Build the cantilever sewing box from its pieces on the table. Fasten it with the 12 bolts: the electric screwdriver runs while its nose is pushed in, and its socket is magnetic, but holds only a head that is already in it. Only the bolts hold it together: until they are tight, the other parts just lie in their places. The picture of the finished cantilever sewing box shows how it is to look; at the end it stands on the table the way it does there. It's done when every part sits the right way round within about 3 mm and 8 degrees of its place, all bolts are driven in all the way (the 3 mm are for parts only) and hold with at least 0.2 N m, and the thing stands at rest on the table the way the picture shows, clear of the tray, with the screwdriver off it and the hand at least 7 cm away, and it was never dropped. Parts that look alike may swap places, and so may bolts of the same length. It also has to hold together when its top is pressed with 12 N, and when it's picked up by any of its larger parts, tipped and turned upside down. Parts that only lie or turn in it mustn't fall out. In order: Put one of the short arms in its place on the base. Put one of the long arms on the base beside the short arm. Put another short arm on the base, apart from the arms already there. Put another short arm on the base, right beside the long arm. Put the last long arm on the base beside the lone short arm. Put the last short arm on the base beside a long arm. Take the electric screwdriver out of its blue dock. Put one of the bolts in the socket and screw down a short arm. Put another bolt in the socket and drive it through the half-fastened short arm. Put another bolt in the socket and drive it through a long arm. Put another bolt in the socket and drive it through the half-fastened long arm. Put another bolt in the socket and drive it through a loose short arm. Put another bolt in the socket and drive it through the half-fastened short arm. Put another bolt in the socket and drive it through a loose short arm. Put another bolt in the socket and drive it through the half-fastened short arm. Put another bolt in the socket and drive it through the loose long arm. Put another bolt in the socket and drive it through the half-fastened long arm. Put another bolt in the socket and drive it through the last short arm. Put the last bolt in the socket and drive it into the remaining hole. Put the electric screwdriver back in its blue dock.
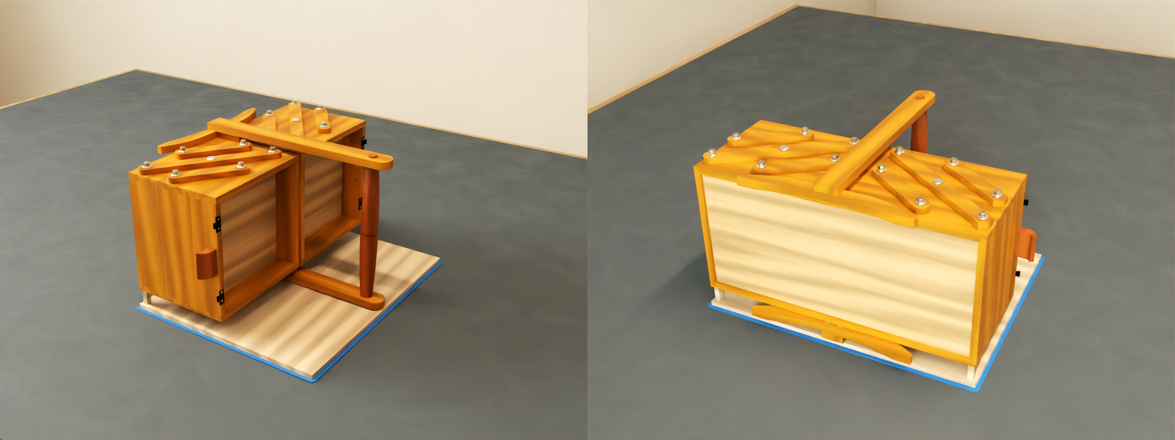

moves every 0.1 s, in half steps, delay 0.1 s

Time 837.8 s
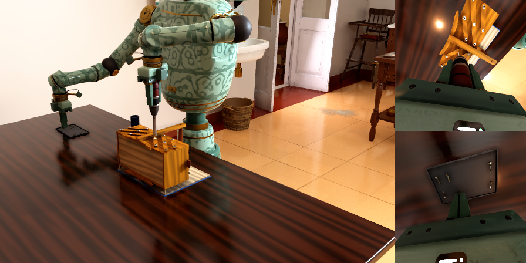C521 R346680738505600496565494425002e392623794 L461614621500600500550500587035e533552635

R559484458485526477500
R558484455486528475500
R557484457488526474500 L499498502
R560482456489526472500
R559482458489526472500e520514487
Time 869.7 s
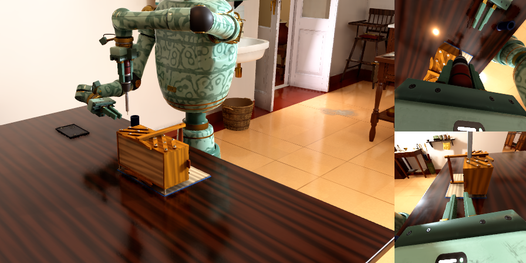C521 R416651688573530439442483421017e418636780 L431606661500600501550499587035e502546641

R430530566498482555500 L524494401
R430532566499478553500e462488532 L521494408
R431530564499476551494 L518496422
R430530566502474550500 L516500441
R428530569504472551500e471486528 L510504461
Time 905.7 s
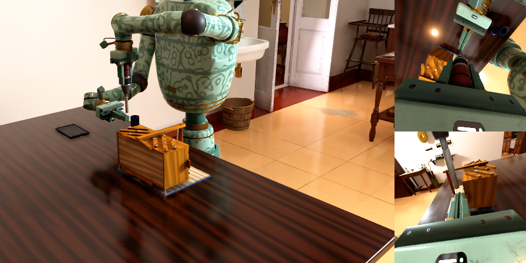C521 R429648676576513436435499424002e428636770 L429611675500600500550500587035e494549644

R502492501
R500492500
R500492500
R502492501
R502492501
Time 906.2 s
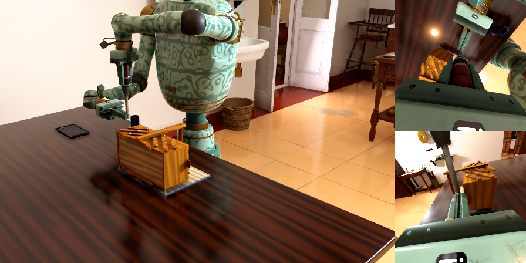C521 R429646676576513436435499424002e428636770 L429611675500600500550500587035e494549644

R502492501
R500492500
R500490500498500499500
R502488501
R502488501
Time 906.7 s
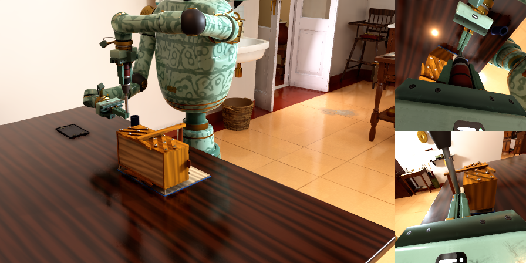C521 R429645676576513436435499424002e428636770 L429611675500600500550500587035e494549644

R502488501
hold
R502490501
hold
R500494500
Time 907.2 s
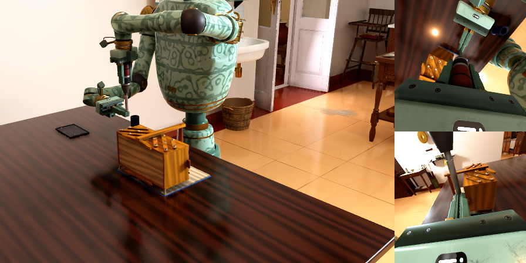C521 R429644676576513436435499424001e428636771 L429610675500600500550500587035e494549644

R500496500
R500498500
R502500501
R502502501
R502502501e509500495
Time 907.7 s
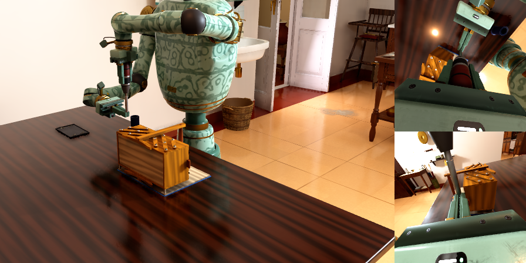C521 R429644676576513436435499424002e428636771 L429611675500600500550500587035e494549644

R502502501
hold
hold
hold
hold
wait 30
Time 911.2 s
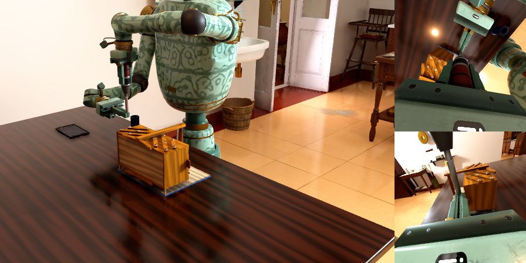C521 R429645676576513436435499424002e429636770 L429611675500600500550500587035e494549644

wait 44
R500500500500500500514
hold
hold
hold
R501500503
R497500505 L500492500
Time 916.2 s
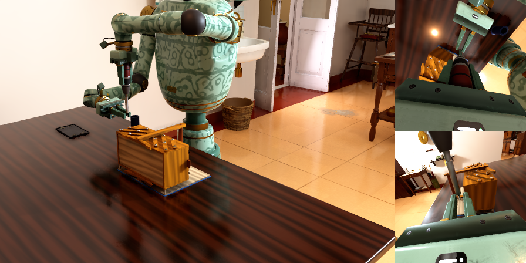C521 R429645676576513436435499424016e429636770 L429611675500600500550500587035e494549644

R492502507 L500488500
R488506512499500502500 L503480499
R480510519497500505500 L506478492
R467516526496498513500 L512476479
R455520533492496525500 L522480464
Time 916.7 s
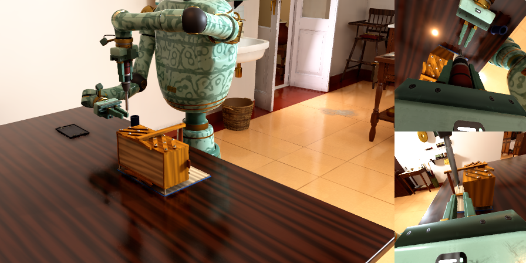C521 R425647679575514436436496424016e427636772 L429608674500600500550500587035e495548644

R445524540487494536500 L532484444
R436526544485492544500e469496523 L540488428
R431530546482490549500 L544492419
R427534549482486554503 L547496414
R426534551482484554500 L548494412
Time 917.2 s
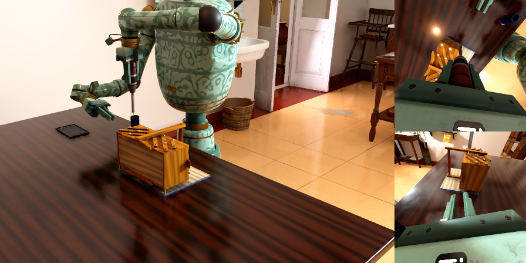C521 R407655691570535438451461422019e417635778 L440605654500600501550500587035e511546638

R423532552483482552495e466490519 L549494413
R423532552485480553500 L549494415
R426532551486478551500 L545496422
R425534552488476552500 L537498434
R423532552489474550500e473488509 L528502452
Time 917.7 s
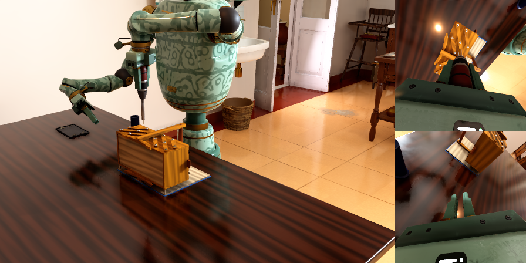C521 R389662703561556443486437423014e410633783 L450605635500600501550499587035e523546636

R423530552491472549500 L519504469
R423532552491468549497 L511506481
R423532552492468547507 L505506494
R430532548494470544500 L502504501
R439530542497472538500 L501502503
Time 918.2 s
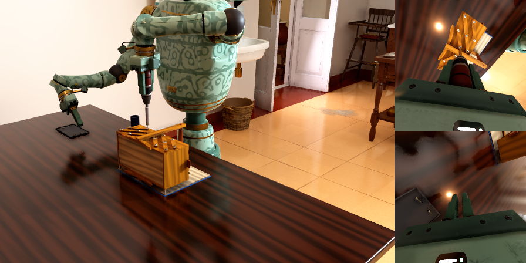C521 R369670716546575453535435432011e402629785 L454607628500600500550500587035e527548636

R456526530498478528500 L501500503
R471524519499486520500
R484518510499494511500
R494510504500498504500
R499504502
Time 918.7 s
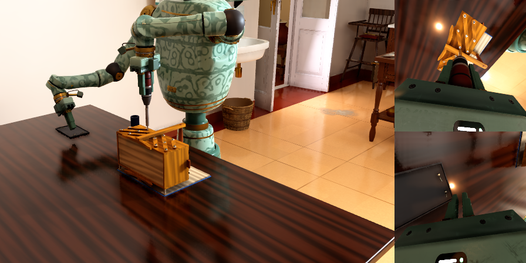C521 R360676721538582457555443440011e399627786 L454608628500600500550500587035e527548636

R502502501
hold
hold
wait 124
L500498500
R500502500 L499502502
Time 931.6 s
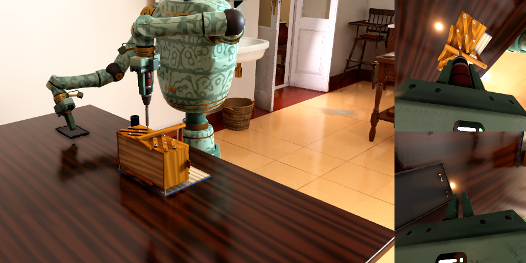C521 R360677722538582457556443440011e399627786 L454608628500600500550500587035e527548636

R500506500 L499504502
R502510501 L499508502
R502512501 L499510502
R501516503 L498510504
R501516503 L499506502
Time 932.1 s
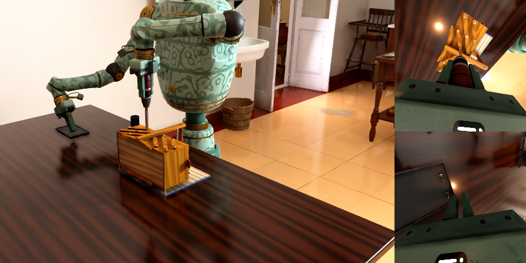C521 R360679721538582457556443440011e399627786 L454610629500600500550500587035e526549635

R501512503 L499504502
R500510500
R500508500 L502502501
R500506500 L502502501
R501506503 L500504500
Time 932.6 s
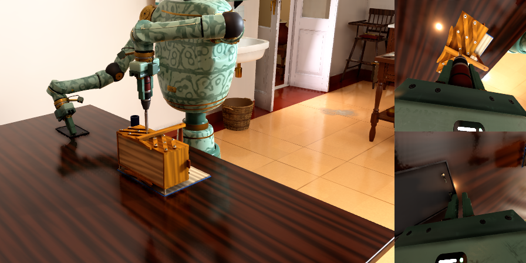C521 R360683722538582457556443440011e399627785 L453612629500600500550500587035e526550635

R498504504 L499502502
R496502507 L501502503
R494500508 L501502503
R496500507
R495496506
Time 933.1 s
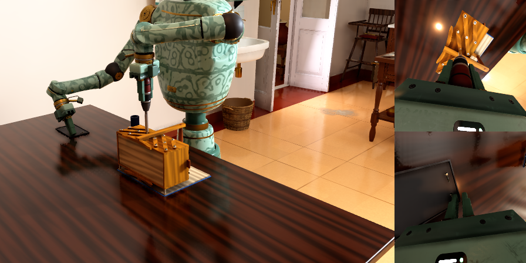C521 R359683723538582457556443440011e399627785 L453613629500600500550500587035e526551635

R496494505
R497490505503500504500
R498490504507500508500e509506500
R498490504514502512500 L502498501
R498490504519502516500
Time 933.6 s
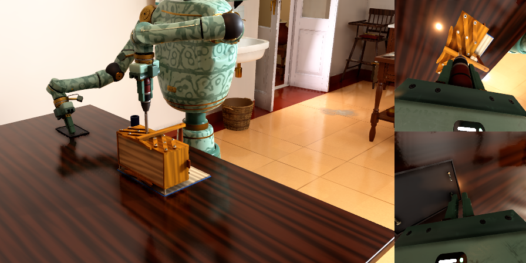C521 R358681724534586462558449436011e400627785 L453613629500600500550500587035e526551635

R497492505523502520500
R496494507526504524500
R496496507528504525500
R496496507529502523500
R496494505529502523500
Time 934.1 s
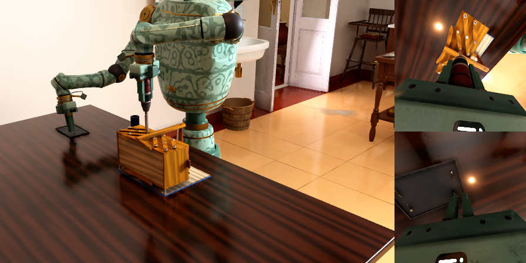C521 R358680725516597481563475427011e401629786 L453614629500600500550500587035e526551635

R496494505525502521500
R498494504520502519500
R500496504514502513500
R500498504510500507500
R499498502505500503500
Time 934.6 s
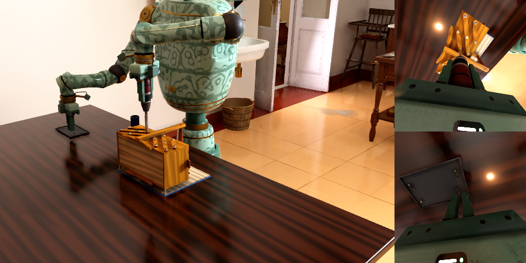C521 R357679726500600498564499423011e402629783 L453614629500600500550500587035e526551635

hold
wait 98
R501502503500498500500
R501504503500494500500 L502500501
R501508503500488500500
R500510500500484500500 L500500500
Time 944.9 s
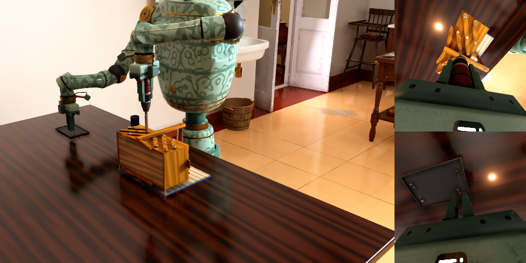C521 R357679726499600500565501424011e402629783 L453614629500600500550500587035e526551635

R499514502500480500500
R499516502500478500500 L501498503
R501514503499482502500
R502512501497488501500 L503498504
R502510501498492499500
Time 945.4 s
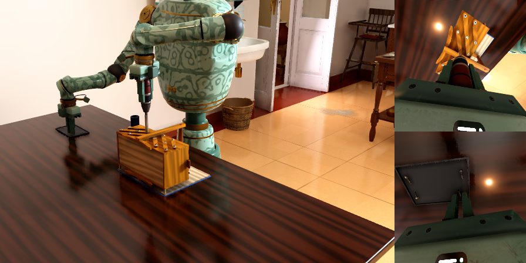C521 R356683726499600500577501436011e401628784 L453614629500600500550500587035e526551635

R500508500 L501498503
R500506500
R500504500 L500498500
R501502503
R499502502
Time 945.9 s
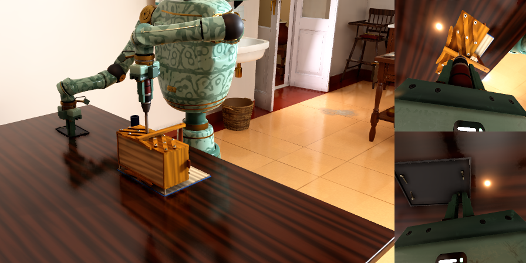C521 R357685726500600499579500439011e401628784 L453614629500600500550500587035e526551635

L502500501
R500500500502500501489 L502502501
L500506500
L500510500
L500510500
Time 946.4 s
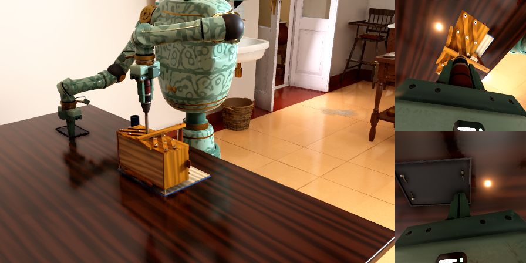C521 R357685726499600500579501439002e401628783 L453615629500600500550500587035e526552635

L500510500
hold
hold
hold
hold
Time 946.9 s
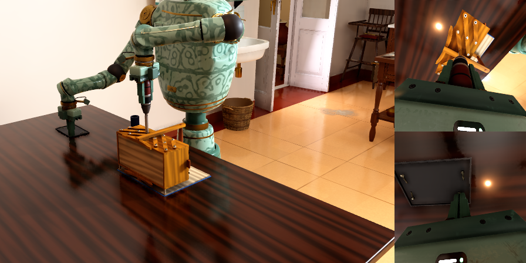C521 R357685726499600500579501439002e401628783 L453615629500600500550500587035e525552635

R499498502 L500508500
R501496503
R503488499498502499500 L500508500
R507482495497504496500
R517478488495510491500
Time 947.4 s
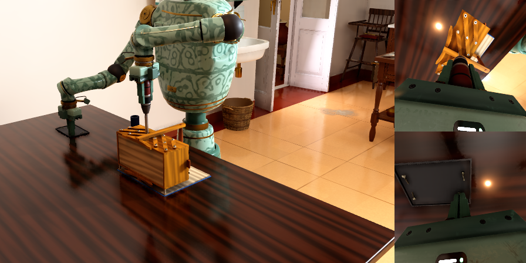C521 R357684726499600500579500439002e401628784 L453615629500600500550500587035e525552635

R528476480492518485500
R542476469488526479500
R555476460485532472500
R564478456484538470500 L500508500
R564478456485540466500
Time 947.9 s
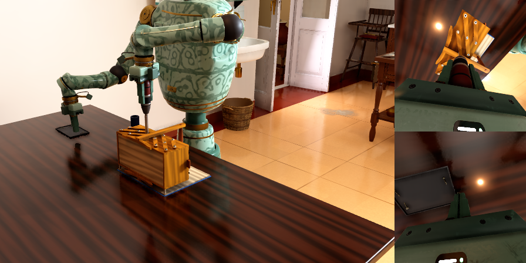C521 R367678719515598488562481424002e406630781 L453616629500600500550500587035e525552635

R568478453485540462500 L500508500
R566476452488538461500
R566476452489536459500
R566474452492536458500
R565474454493534454500e531508482 L500508500
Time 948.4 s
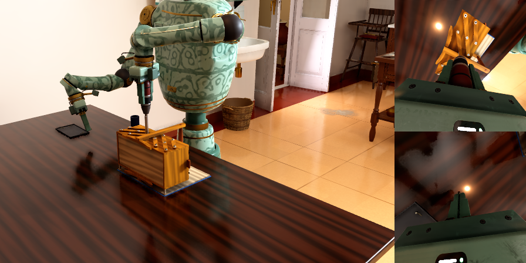C521 R382673708537588469526459413002e411633777 L453616629500600500550500587035e525552635

R565472454496534454500
R565474454496532454500
R565474454499530453500 L500508500
R564472456500526451500
R564470456501524449500e534504481 L500508500
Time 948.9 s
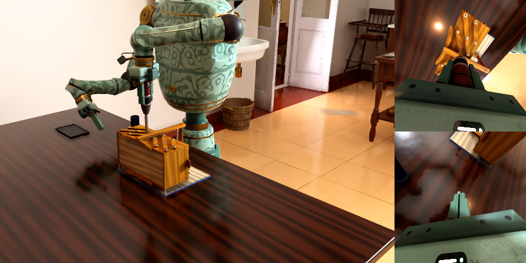C521 R401666696559564451477455414002e420635773 L453616629500600500550500587035e525552635

R565470454501522447500
R564470456503520448500
R564472456506518447500 L500508500
R561472457506514447500
R557474461504512451500
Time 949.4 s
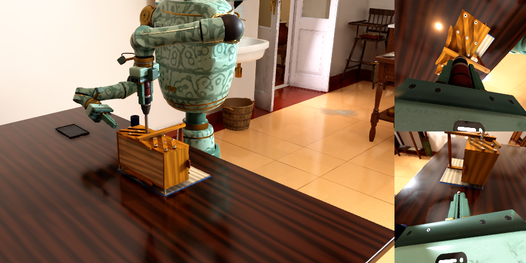C521 R416659685571537441447474419002e428635769 L453616629500600500550500587035e525552635

R550476467503510457500 L500508500
R535482475504506469500e511500496
R522488482503504477500 L500508500
R511494492
R504498497500502496500 L500508500
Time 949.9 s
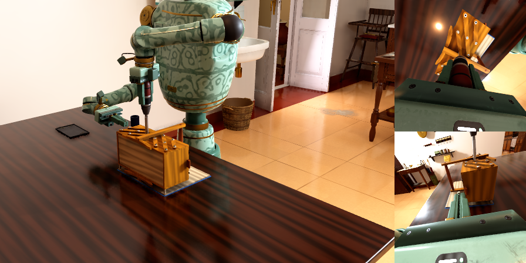C521 R427654677576514436436498423002e432635766 L453616629500600500550500587035e525552635

hold
R500500500 L500508500
hold
hold
L501508498
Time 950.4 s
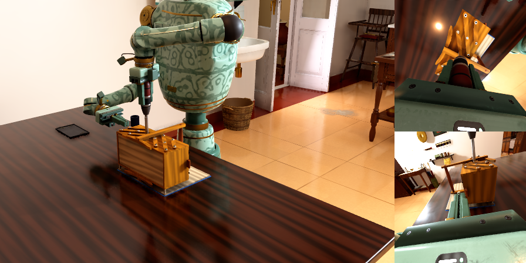C521 R428654677575513436435499424002e433635766 L453617629500600500550499587035e525552635

hold
L500508500
hold
L500506500
L500504500
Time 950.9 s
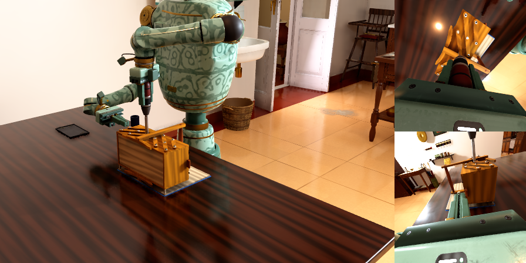C521 R428654677575513436435499424002e433635766 L453617629500600500550500587035e525552635

L500500500
L501498503
hold
L499504502
L500508500
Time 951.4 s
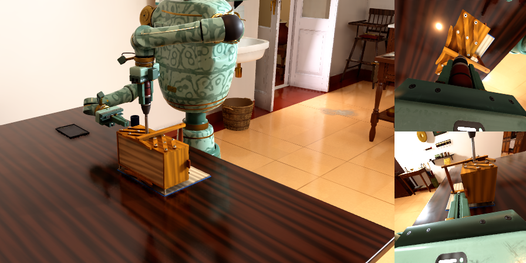C521 R428654677575513436435499424002e433635766 L453616629500600500550500587035e526552635

L500510500
L502510501
hold
hold
hold
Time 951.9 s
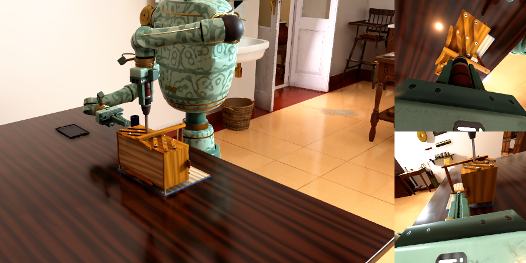C521 R428654677575513436435499424002e433635766 L453617629500600500550500587035e526552635

hold
hold
hold
hold
hold
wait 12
